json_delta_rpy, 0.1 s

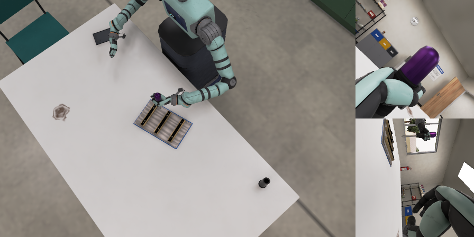R 517 -186 103, 74 14 -66, 28 83 48, 2, tips 15 29 91, 15 51 92, 5 36 62. L 518 269 270, 27 -95 17, -96 -28 -3, 0, tips 30 -52 87, 16 -29 66, 5 -26 63. Base. Camera 829 980 1909, -19 -29 -94, -76 64 -5

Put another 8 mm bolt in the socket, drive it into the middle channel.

{"right": {"position": {"x": -3.9, "y": -17.4, "z": -5.1}, "rotation": {"roll": 1.7, "pitch": 3.5, "yaw": -5.4}}, "left": {"position": {"x": -8.1, "y": 6.8, "z": -13.1}, "rotation": {"roll": 1.2, "pitch": -0.4, "yaw": 3.4}}}
